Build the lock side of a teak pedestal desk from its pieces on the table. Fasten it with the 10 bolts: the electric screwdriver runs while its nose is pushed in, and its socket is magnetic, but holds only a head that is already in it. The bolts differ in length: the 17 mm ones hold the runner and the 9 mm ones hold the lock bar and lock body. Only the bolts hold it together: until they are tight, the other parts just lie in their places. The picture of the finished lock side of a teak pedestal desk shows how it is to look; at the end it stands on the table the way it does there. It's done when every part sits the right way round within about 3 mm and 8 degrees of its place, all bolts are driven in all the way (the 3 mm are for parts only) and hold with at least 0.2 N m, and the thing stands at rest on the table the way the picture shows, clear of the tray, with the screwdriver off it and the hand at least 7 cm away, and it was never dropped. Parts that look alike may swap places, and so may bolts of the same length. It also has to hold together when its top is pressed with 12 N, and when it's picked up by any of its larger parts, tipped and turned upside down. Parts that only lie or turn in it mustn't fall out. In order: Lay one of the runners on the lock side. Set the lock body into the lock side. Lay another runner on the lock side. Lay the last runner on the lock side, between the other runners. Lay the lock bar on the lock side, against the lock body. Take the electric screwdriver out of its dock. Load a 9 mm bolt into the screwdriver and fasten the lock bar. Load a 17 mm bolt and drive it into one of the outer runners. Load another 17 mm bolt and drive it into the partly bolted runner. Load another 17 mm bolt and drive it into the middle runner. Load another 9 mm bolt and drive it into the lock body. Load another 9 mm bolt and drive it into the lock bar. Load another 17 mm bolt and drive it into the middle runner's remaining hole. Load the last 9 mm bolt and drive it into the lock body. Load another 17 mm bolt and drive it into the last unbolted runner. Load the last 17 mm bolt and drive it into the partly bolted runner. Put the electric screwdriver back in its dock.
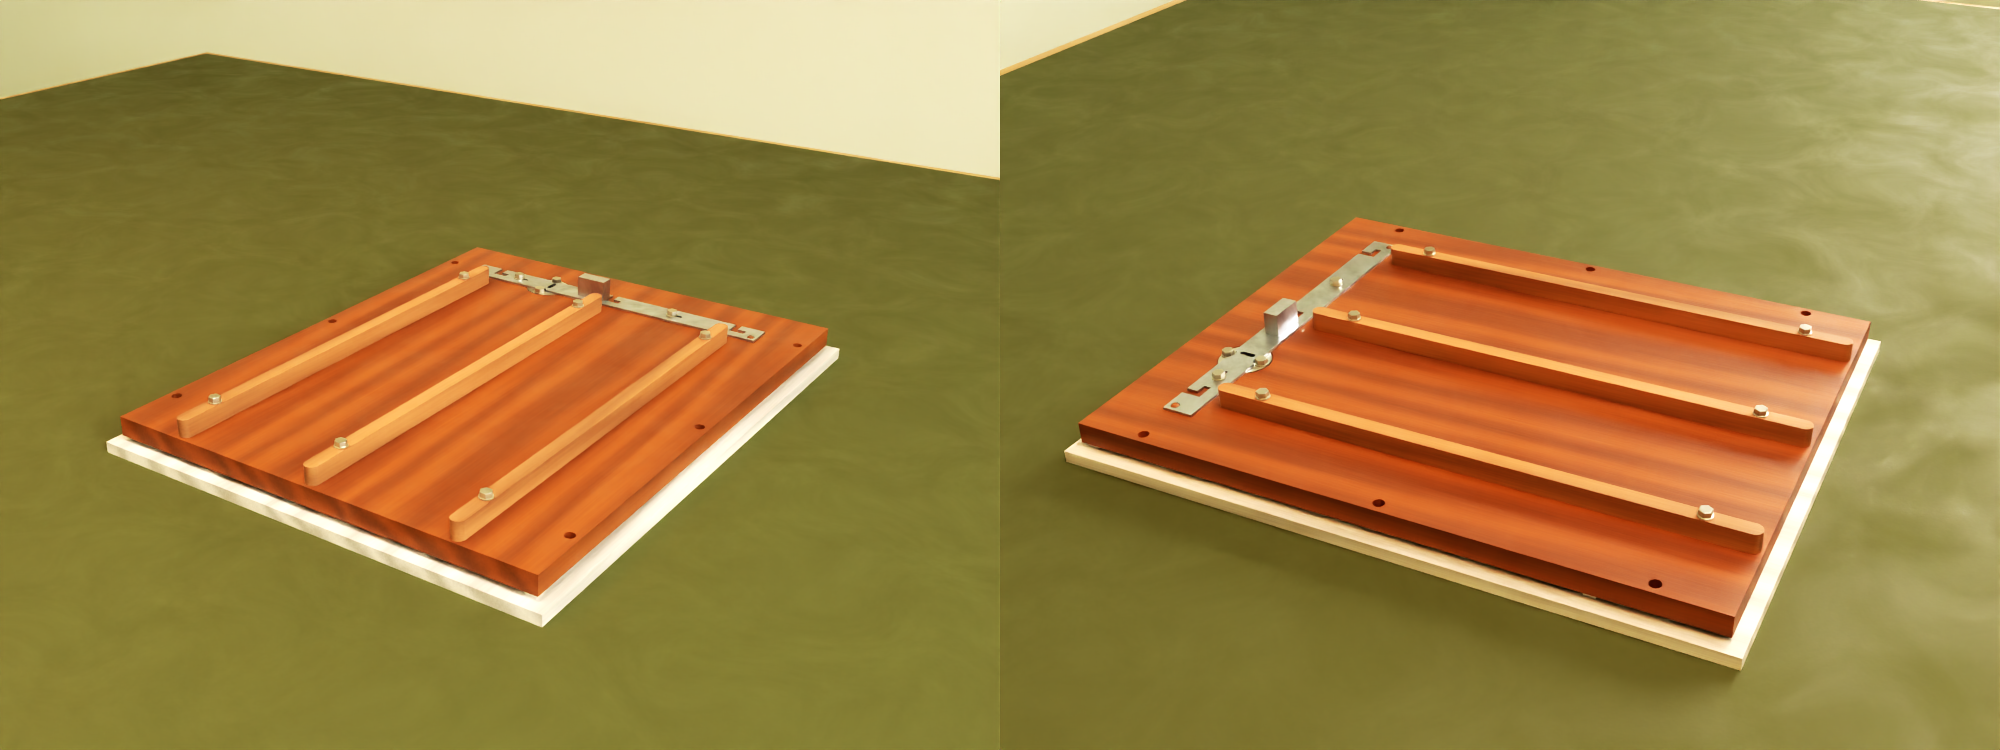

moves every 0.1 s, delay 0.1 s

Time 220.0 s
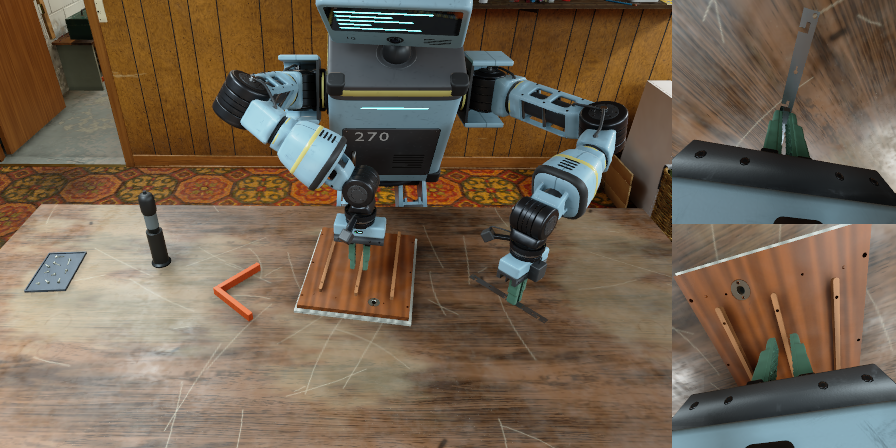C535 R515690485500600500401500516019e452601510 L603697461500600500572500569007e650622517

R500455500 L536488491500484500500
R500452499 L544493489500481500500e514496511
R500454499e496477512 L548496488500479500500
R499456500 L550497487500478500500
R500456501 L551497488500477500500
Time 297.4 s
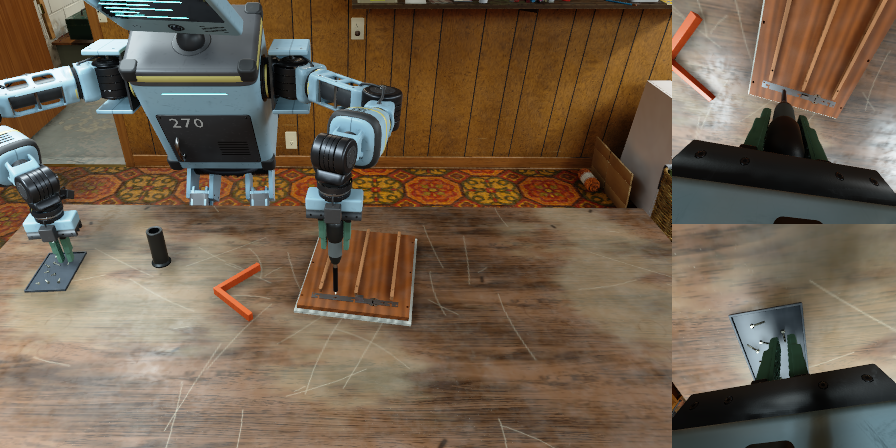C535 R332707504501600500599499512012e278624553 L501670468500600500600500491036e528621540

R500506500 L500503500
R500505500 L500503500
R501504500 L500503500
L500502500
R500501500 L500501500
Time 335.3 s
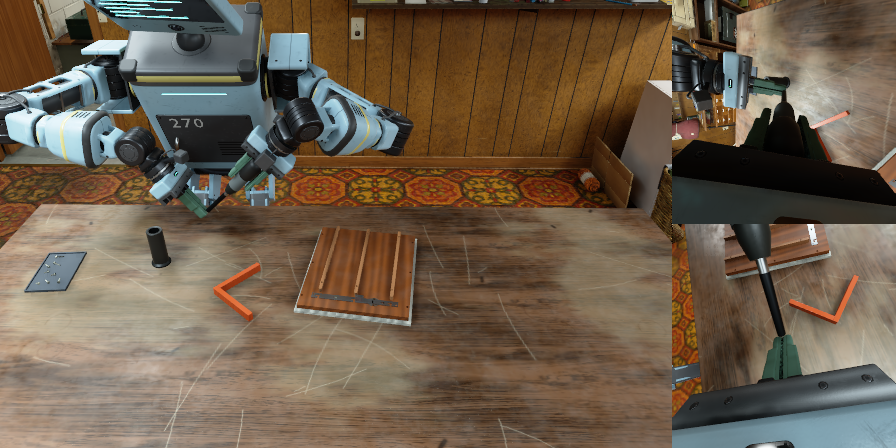C535 R423674508561579494489501401002e315620525 L446650505430571507571570494036e535641551

hold
hold
hold
R500500500
R499502501
R499501501
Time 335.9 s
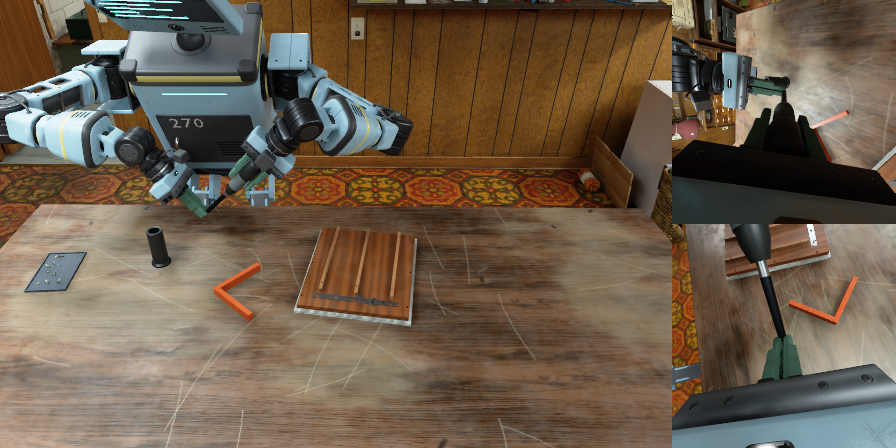C535 R423675508561579494489500401002e314620525 L446651505430571507571571494036e535641551

hold
hold
hold
hold
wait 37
R501500500500500500514
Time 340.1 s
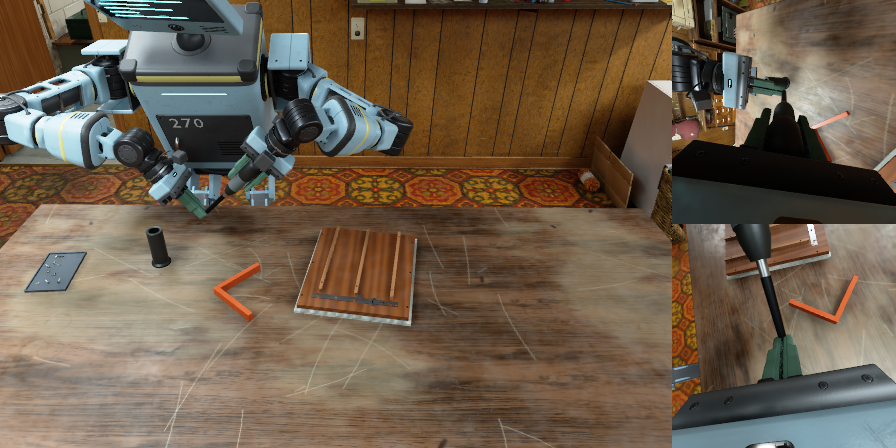C535 R422675508561579494490500401002e314620525 L446651505430571507571571494036e535641551

R501500500500500500505
hold
R499501500
R497501500 L501498500
R493502501 L503497499
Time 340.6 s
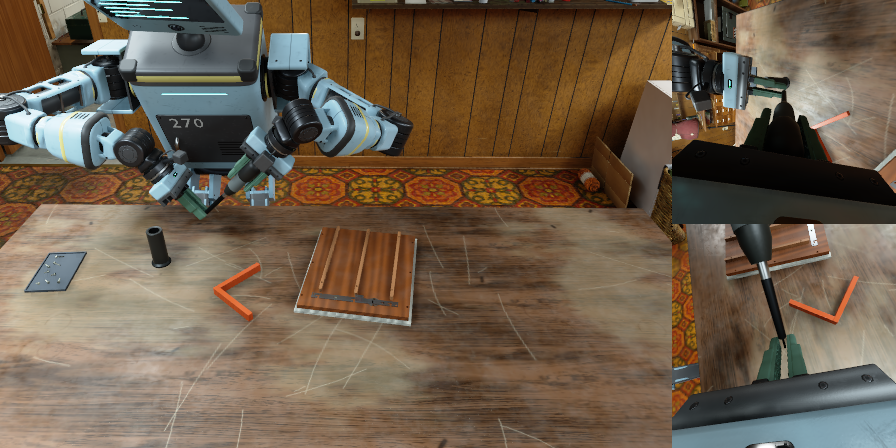C535 R422675508562579494490500401010e314621525 L445651505430571507570571494036e535641551

R486502500501502501515 L509495498500500499500
R477501498504504503508 L516494495500500496500
R469500496506507504500 L521496491499500493500
R460500492507510506500 L527501485498500489500
R454501490509513508500e476490514 L532505481498500486500
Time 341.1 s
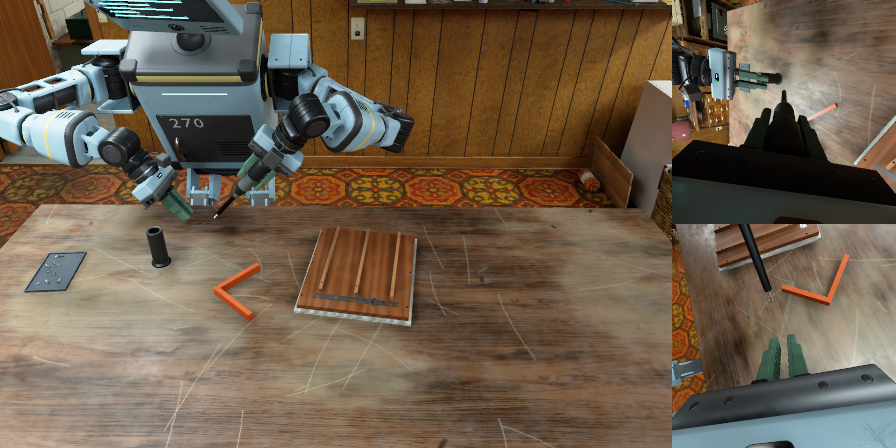C535 R408675506556583494479507402012e304620530 L455650501438578507578563493036e536638551

R450501489510514509500 L535508479498500483500e497487493
R449501489510515509500 L537510478498500482500
R451500489509515509500 L535509479498499482500
R451504490509515509500 L533512480498499482500
R451501488507515509500 L533510479497500482500
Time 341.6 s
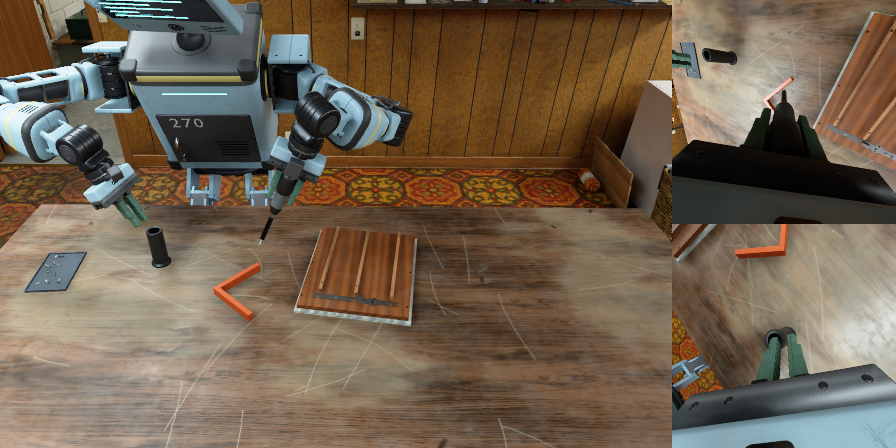C535 R381676500540591496451518415012e292615539 L474655490466594503594534492036e534632547

R449502488507516510503 L534511479498500481500
R448502487507517510500 L533511480498500482500e495489493
R448502487506517510496e489493512 L529511482498500484500e497486496
R450503487505517510500 L523511486498500488500
R452509488505518510500 L515511490499500491500
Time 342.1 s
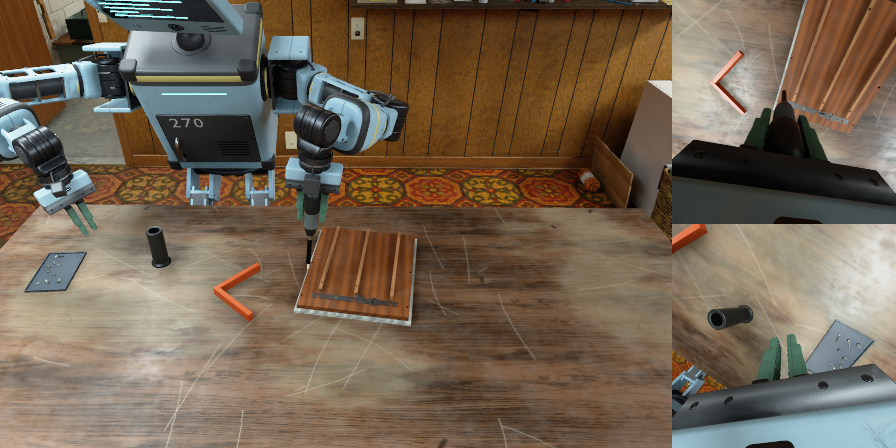C535 R351678492520598497421515440011e285613546 L491662480497600500600503491036e531627544

R458520491505518510500 L508510495
R466528493504517510500 L503505498499500498500
R474533495502515510500e503506495 L502503500
R481533496501513508500 Le501499500
R487529497501510506500
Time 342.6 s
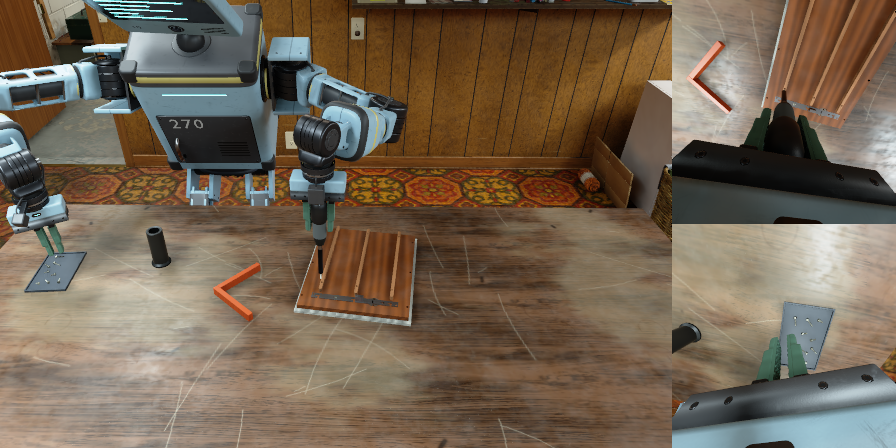C535 R336692489505600500407504464011e285616546 L493666479500600500600500491036e531629543

R491523497500507504500
R495519500501504503500
R498508500500502501500
R500503500
hold
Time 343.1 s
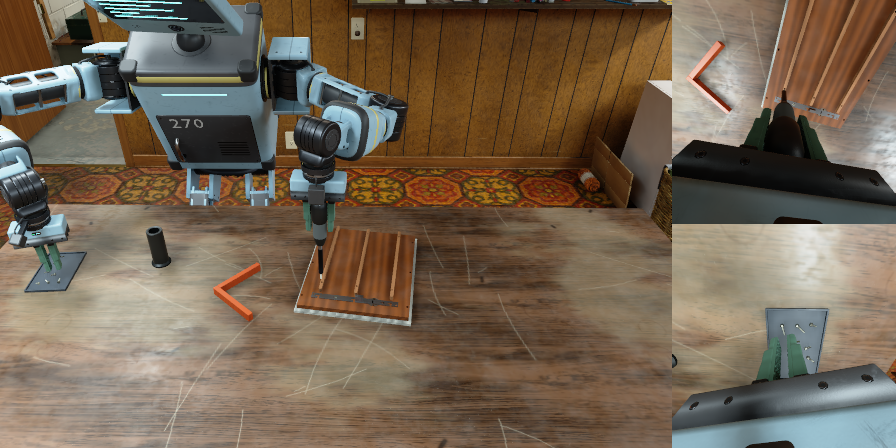C535 R333700488500600500404501471011e286618544 L493665479500600500600500491036e531628543

hold
hold
hold
hold
hold
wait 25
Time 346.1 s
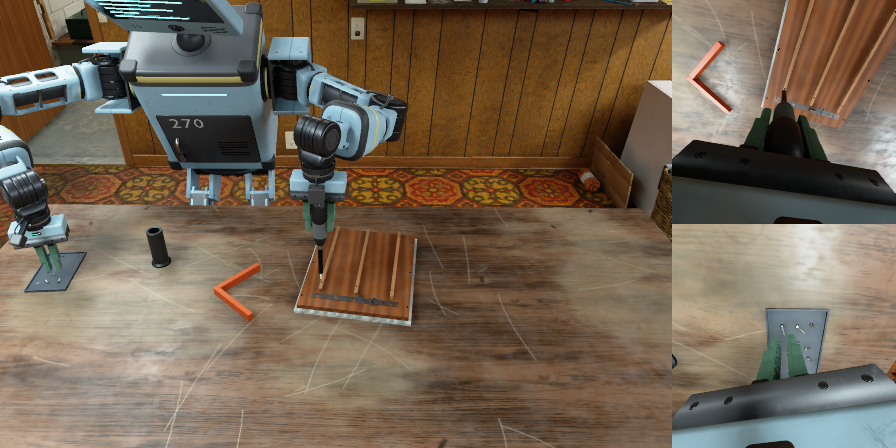C535 R333700488501600500404501471011e286618544 L493665479500600500600500491036e531628543

hold
hold
hold
hold
hold
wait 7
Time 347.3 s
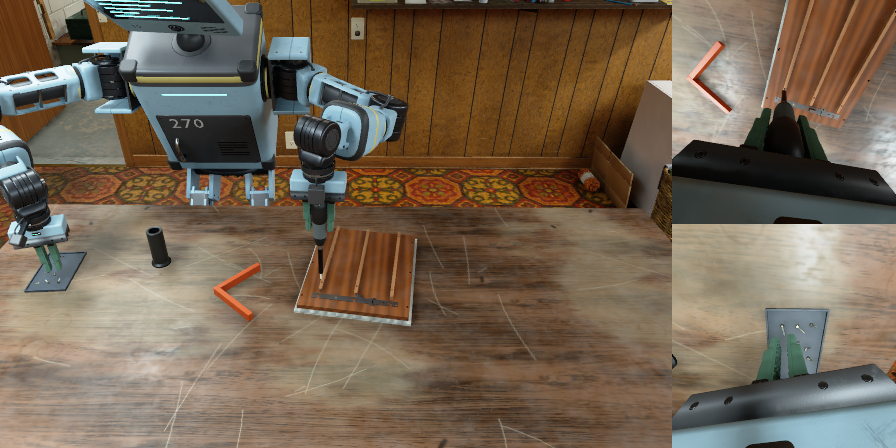C535 R333700488501600500404501471011e286618544 L493665479500600500600500491036e531628543

hold
hold
hold
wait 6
R500502501
R500505501 L500501501
